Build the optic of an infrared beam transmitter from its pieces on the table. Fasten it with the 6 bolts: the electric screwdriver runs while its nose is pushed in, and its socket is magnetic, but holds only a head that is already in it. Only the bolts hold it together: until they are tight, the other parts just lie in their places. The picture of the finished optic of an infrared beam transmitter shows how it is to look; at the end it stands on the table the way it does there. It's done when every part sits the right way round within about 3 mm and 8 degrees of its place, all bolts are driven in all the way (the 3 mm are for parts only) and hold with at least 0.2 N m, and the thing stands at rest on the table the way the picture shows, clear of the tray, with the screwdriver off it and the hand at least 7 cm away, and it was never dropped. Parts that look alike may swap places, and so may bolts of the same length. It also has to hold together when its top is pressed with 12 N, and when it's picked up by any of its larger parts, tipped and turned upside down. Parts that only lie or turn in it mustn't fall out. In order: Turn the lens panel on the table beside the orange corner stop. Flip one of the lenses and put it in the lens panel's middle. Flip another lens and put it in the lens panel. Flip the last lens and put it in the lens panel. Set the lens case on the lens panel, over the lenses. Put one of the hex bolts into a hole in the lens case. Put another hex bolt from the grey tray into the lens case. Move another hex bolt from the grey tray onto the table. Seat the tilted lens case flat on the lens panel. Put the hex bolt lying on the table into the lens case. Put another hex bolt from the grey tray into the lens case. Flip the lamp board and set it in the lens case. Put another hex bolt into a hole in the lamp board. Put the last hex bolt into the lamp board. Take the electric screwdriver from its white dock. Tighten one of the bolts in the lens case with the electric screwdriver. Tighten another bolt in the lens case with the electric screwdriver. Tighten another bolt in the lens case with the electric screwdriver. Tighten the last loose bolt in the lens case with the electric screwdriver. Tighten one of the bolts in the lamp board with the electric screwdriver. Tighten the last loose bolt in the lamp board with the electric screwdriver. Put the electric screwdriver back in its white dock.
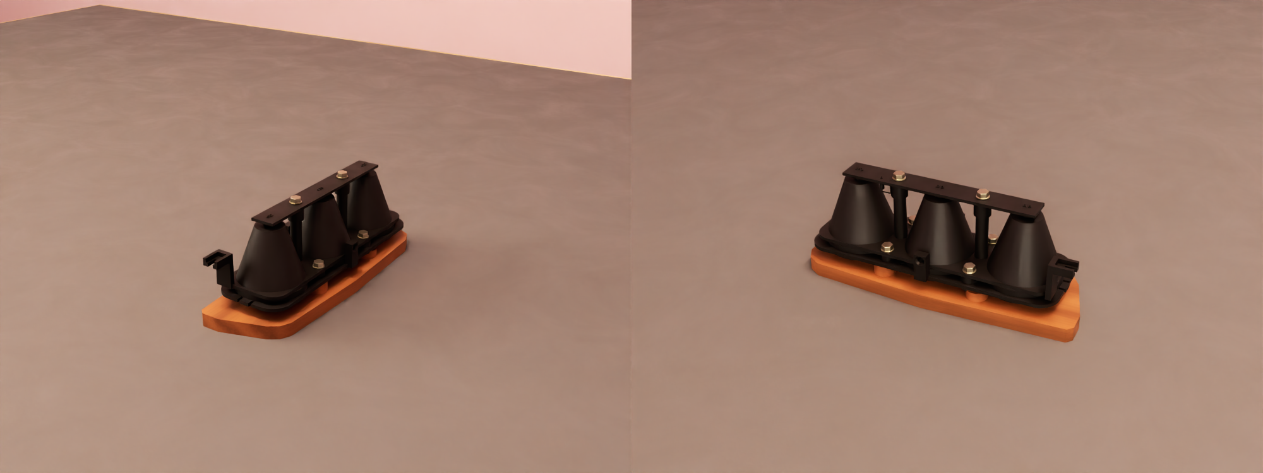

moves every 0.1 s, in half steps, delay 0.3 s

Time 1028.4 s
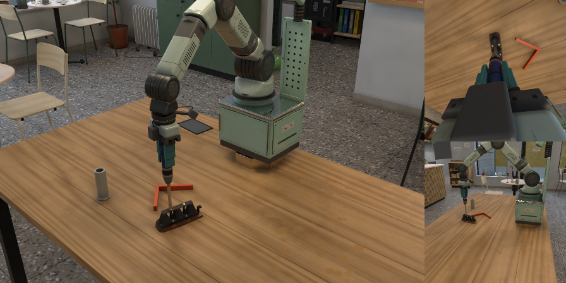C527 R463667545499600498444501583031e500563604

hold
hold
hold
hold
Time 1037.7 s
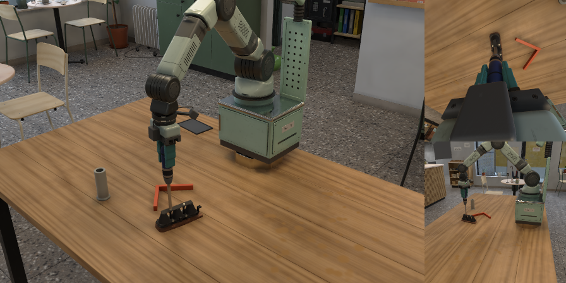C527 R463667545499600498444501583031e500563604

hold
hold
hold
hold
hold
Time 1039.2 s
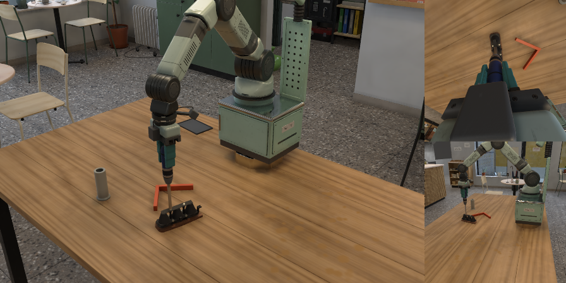C527 R463667545499600498444501583031e500563604

hold
hold
hold
hold
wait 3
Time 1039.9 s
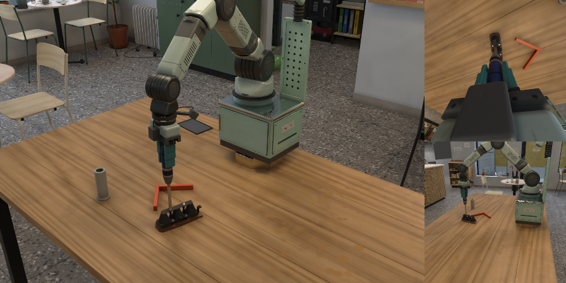C527 R463667545499600498444501583031e500563604

hold
hold
hold
hold
hold
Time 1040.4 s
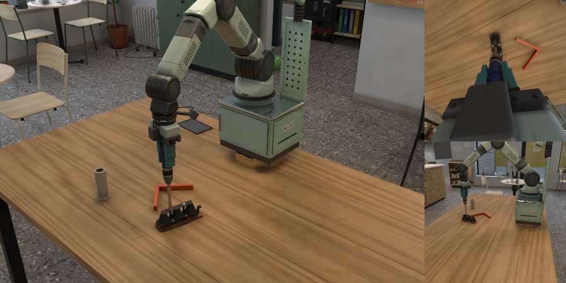C527 R463667545499600498444501583031e500563604

hold
hold
hold
hold
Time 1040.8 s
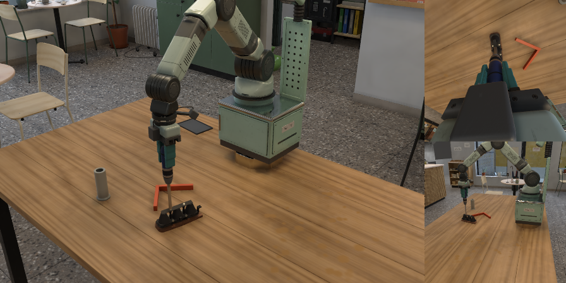C527 R463667545499600498444501583031e500563604

hold
hold
hold
hold
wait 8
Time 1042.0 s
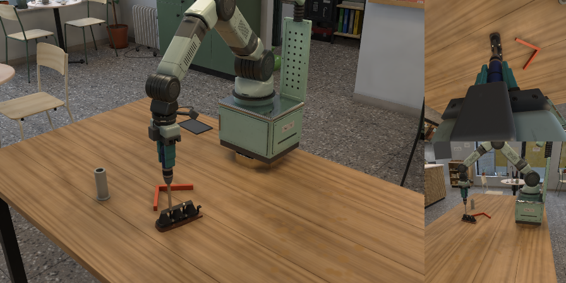C527 R463667545499600498444501583031e500563603

hold
hold
hold
hold
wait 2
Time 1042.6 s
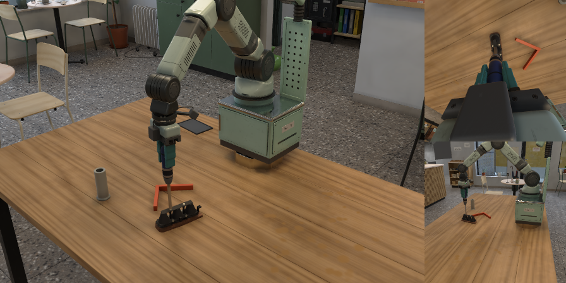C527 R463667545499600498444501583031e500563603

hold
R498500502
hold
R498498502
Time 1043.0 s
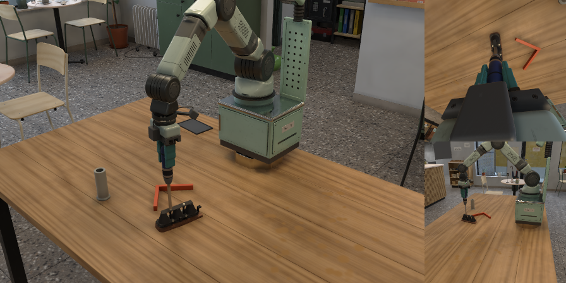C527 R463667545499600498444501583031e500563603

R497498504
hold
R497500504
hold
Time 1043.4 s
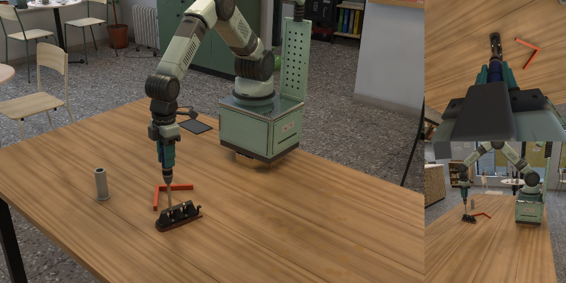C527 R463667545499600498444501583031e500563604

hold
R500500500
R500500498
R501500496
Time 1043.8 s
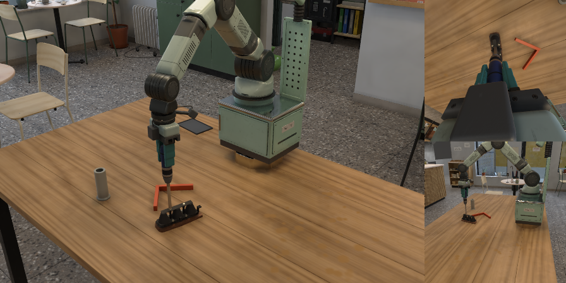C527 R462667546499600498444502583031e499563604

R501502496
hold
R500502500
hold
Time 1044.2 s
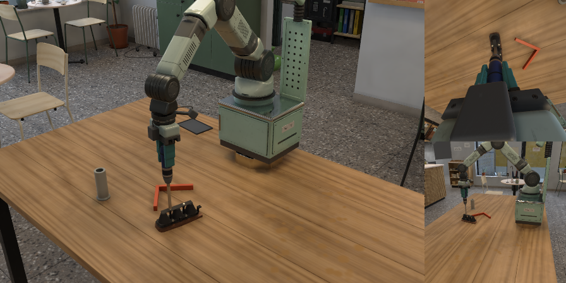C527 R462667545499600499444501583031e500563604

hold
R500502500
hold
hold
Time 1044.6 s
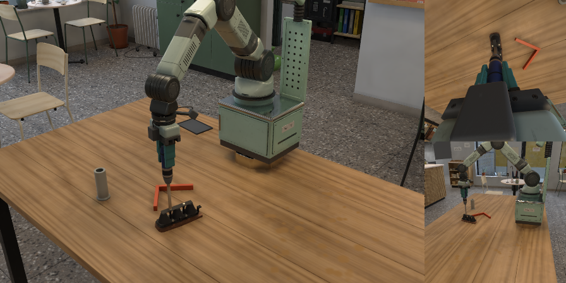C527 R462667545499600498444501583031e500563603

hold
hold
hold
hold
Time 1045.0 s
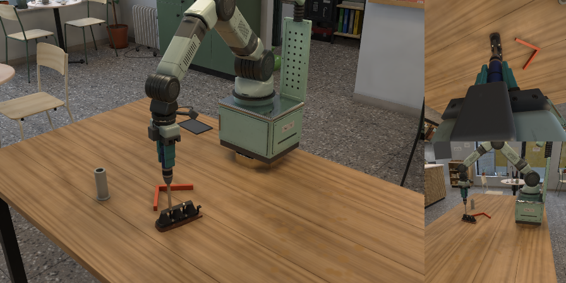C527 R463667545499600498444501583031e500563603

hold
hold
hold
hold
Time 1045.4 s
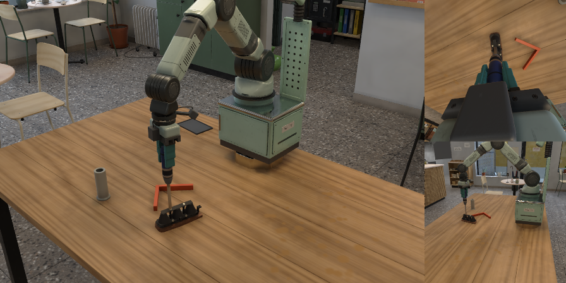C527 R463667545499600498444501583031e500563603

hold
hold
hold
hold
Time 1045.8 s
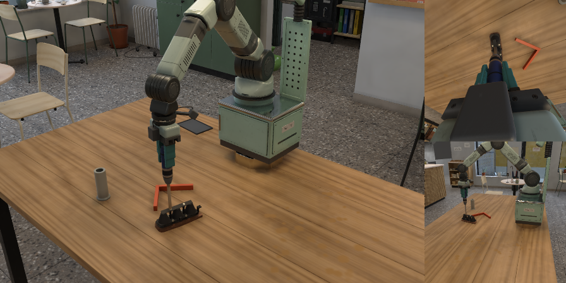C527 R463667545499600498444501583031e500563603

hold
hold
hold
hold
hold
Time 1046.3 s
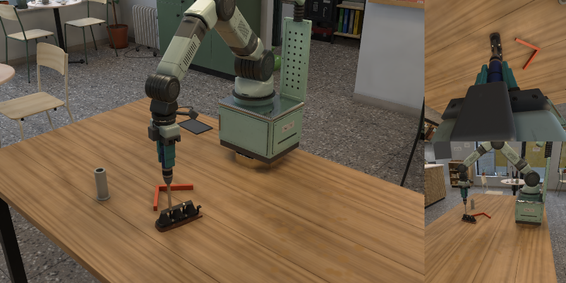C527 R463667545499600498444501583031e500563603

hold
hold
hold
hold
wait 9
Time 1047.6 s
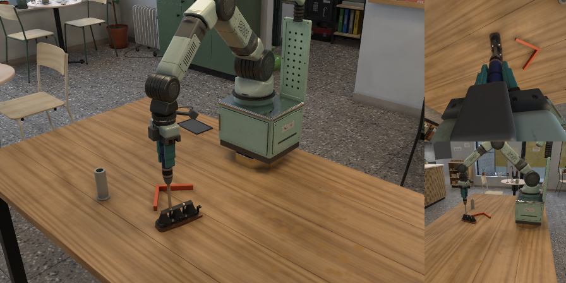C527 R463667545499600498444501583031e500563603

hold
hold
hold
hold
hold
R500502500
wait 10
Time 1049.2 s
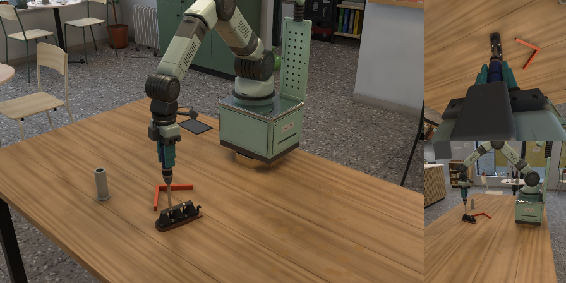C527 R463667545499600498444501583031e500563603

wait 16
R500500500
R500498500
R500492502
R500486502
R500476500500502500500
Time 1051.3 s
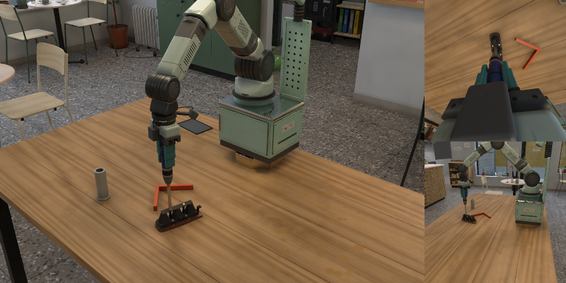C527 R463667545499600498444501583031e500563603

R498470500
R498466500
R498468502
R498472500500502502500
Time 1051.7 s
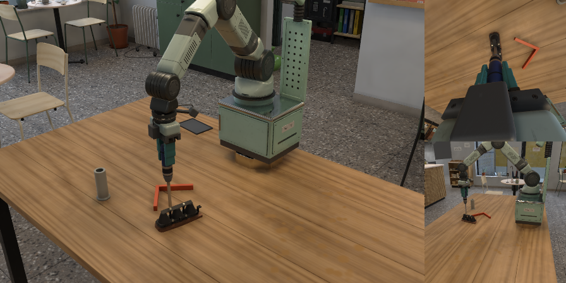C527 R463665546499600499444500583031e500562604

R500480502
R500488500
hold
R500498500
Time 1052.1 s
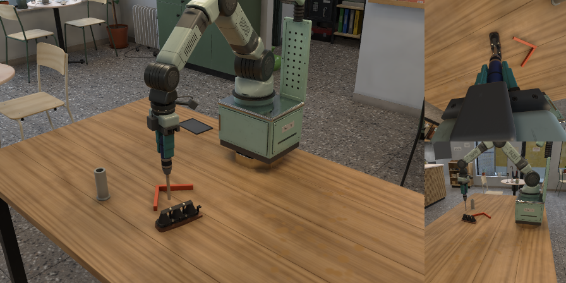C527 R462659546498600499445500584031e502560606

hold
hold
hold
hold
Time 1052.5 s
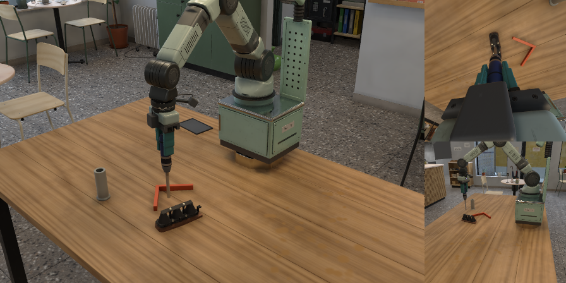C527 R462658546498600499446500584031e502560607

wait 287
R506502501
R512508500
R522516499
R529524498
R531526498
R524524499
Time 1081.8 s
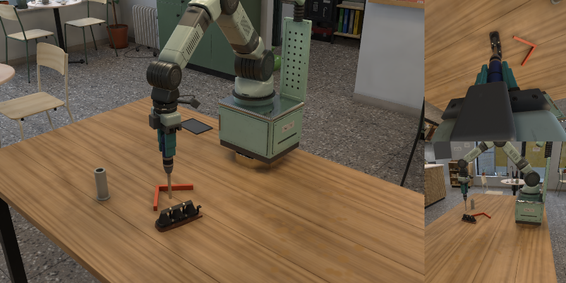C527 R463659546498600499446500584031e503559606

R516524500
R506524501
R500520500
R498516502
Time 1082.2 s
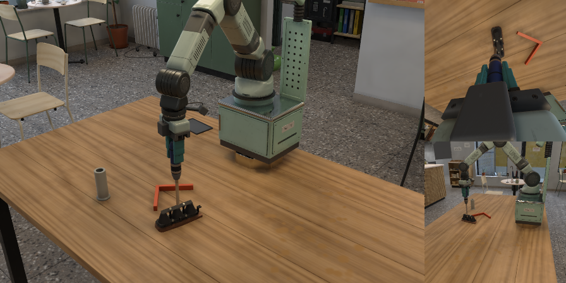C527 R469665545498600499446500584031e505560605

R498510502
hold
R497500504
hold
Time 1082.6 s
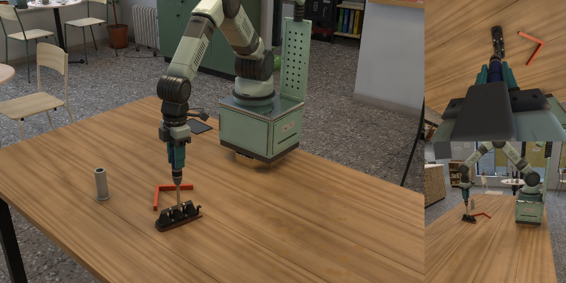C527 R470669546498600499446500584031e504561603

R497498504
hold
R498498502
hold
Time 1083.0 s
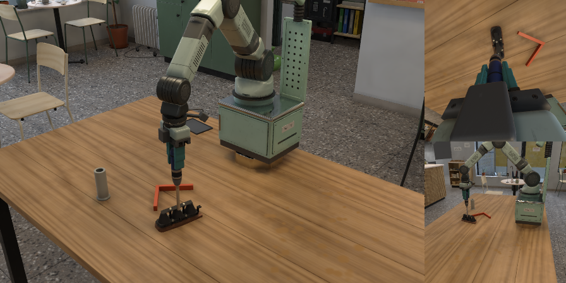C527 R469669546498600499446500584031e504562603

hold
R500498502
hold
hold
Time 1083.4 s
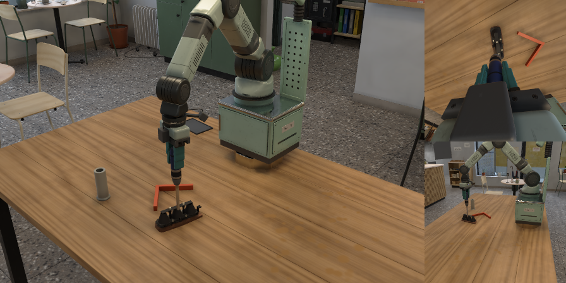C527 R469669546498600499446500584031e503562603

hold
hold
hold
hold
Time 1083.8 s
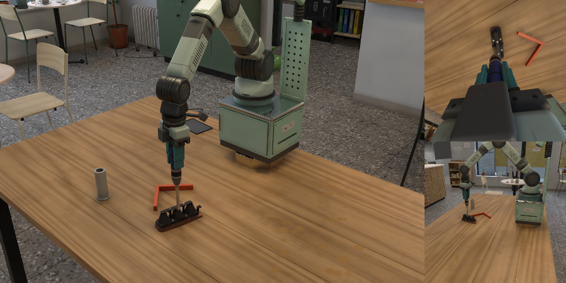C527 R469669547498600499446500584031e503561604

hold
hold
hold
hold
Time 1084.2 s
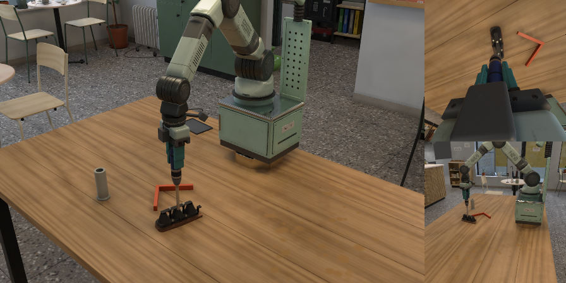C527 R469669547498600499446500584031e503561604

hold
hold
hold
hold
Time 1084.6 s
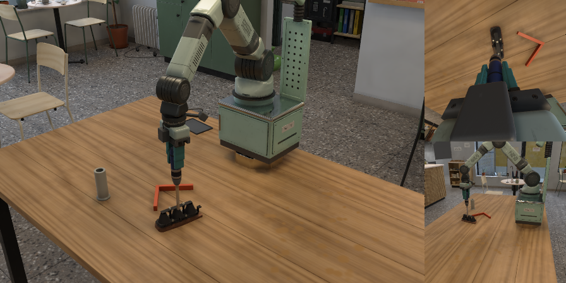C527 R469669547498600499446500584031e503561604

hold
hold
hold
hold
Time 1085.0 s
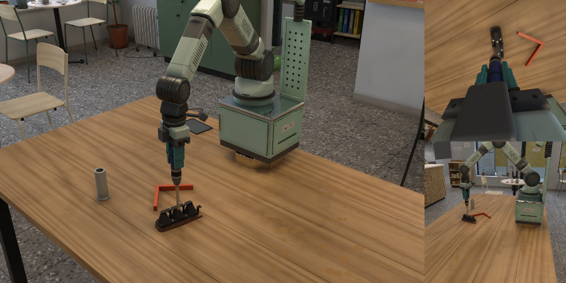C527 R469669547498600499446500584031e503561604

hold
hold
hold
hold
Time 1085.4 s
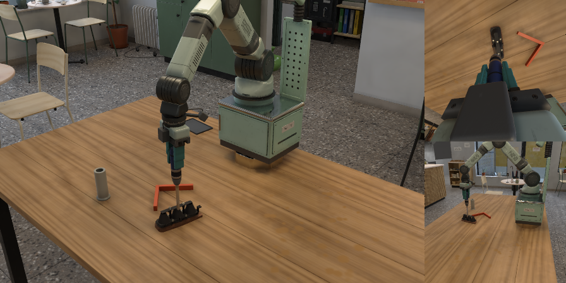C527 R469669547498600499446500584031e503561604

hold
hold
hold
hold
